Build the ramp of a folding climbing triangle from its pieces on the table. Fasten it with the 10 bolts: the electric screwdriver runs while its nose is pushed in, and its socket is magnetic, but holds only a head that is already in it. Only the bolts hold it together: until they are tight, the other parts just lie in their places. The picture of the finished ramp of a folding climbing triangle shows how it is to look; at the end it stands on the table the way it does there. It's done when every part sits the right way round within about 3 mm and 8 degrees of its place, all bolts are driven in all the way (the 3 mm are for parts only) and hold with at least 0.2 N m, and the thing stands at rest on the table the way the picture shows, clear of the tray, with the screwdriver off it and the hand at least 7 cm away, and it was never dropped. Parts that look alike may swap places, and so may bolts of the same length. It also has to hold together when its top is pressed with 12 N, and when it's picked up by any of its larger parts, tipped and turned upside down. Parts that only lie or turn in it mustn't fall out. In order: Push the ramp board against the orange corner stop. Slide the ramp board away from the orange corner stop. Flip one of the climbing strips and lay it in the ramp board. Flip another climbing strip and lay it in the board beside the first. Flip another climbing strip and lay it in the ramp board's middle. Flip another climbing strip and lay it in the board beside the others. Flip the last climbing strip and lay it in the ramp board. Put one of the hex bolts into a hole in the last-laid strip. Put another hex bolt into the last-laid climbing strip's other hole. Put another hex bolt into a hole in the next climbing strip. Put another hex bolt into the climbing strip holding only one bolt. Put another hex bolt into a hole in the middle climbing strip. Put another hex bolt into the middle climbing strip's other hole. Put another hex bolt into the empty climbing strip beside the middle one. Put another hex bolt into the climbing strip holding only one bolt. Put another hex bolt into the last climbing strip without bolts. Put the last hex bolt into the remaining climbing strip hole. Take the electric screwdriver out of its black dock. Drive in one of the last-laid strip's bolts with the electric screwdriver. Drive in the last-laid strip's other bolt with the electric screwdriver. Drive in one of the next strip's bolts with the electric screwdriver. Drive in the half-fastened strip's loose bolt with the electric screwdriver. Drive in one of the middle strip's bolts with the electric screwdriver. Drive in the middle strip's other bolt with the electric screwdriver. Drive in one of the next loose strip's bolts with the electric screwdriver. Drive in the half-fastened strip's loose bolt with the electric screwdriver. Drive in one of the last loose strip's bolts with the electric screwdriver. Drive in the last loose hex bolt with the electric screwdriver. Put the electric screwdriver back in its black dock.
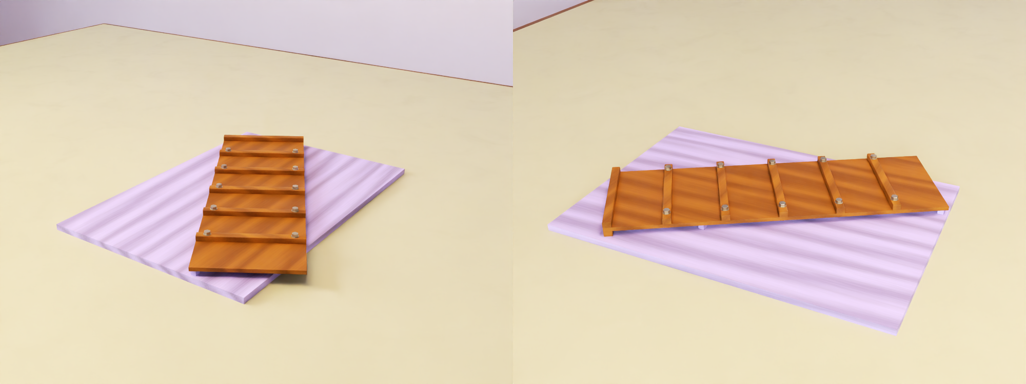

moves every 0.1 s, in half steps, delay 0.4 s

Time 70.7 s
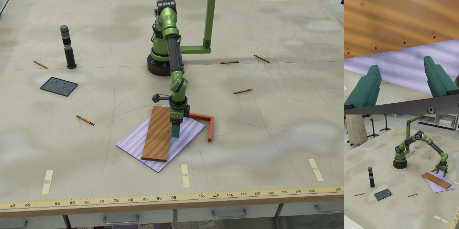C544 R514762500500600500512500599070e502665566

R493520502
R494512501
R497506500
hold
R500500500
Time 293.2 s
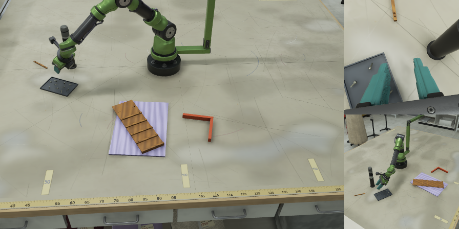C544 R375757597461579547558482579039e457662589

R447512540499512517500
R465508526500508513500
R482506511500504507500
R492502504
hold
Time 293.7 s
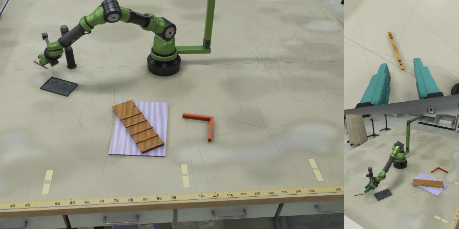C544 R354761614453569555574497567039e446677585

hold
hold
hold
hold
hold
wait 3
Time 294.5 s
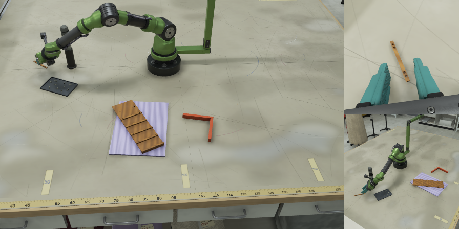C544 R351762616452567557576500565039e443681585

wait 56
R500504500500500500485
R502508501
R500516503500500500480
R502524504
R502528504
R502526504
R500520503
R500512500
R498506499
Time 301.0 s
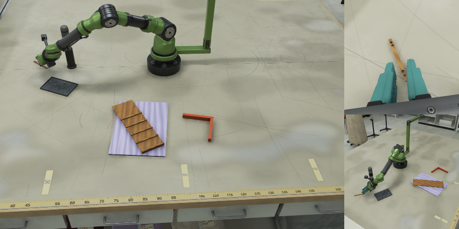C544 R351765617452567557576500565019e443683584

hold
R500502500500500500481
hold
hold
hold
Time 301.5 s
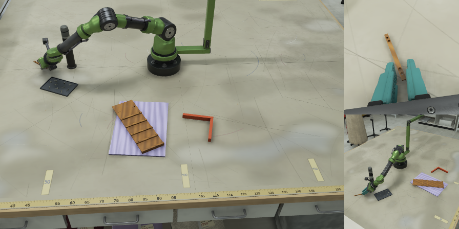C544 R351769617452567557576500565019e442685583

R500502500
hold
hold
hold
hold
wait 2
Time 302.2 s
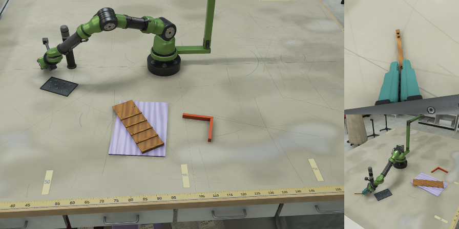C544 R351769617452567557576500564007e442685583

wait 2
R501496498
R502488497
R507472490495498496500e513476503
R516460479490500493500
R528450461481500488500e527446513
R540448448475502483500e532442517
R550450435471502478500e534442521
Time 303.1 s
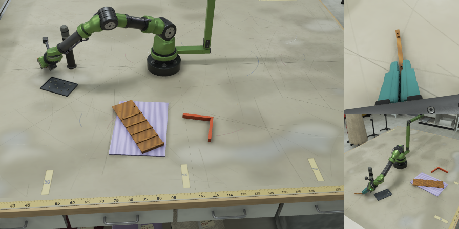C544 R351768617452567556576500565007e442684583

R556454427467502475500e532448524
R559460422465500473500e530458520
R559464419463502472500e525468514
R563470417462502471500e522476511
R563472417462502471500e518480509
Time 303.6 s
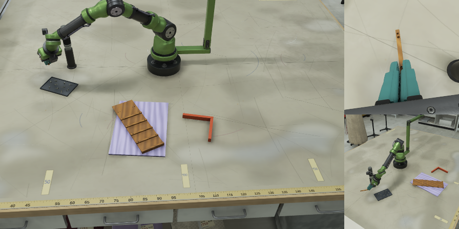C544 R361755604463584541577503564007e450671587

R563476415462502471500
R564480413463502469500e507490508
R564484416463502469500e506494502
R566490414462502471500
R566496414460502470500
